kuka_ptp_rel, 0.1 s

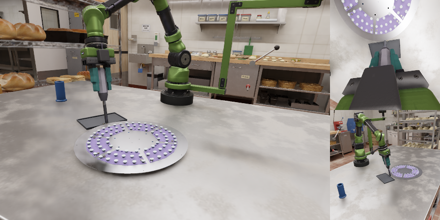R joints 30 26 11 97 -10 66 -108, 425 -117 129, 10 18 -98, 91 -41 1, 30. Camera 933 319 263, -88 -36 -30, -39 92 5

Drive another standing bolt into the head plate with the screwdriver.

PTP_REL {A1 -0.02, A2 0.17, A3 -0.01, A4 -0.27, A5 -0.08, A6 0.12, A7 -0.01}
GRIP(0.7)
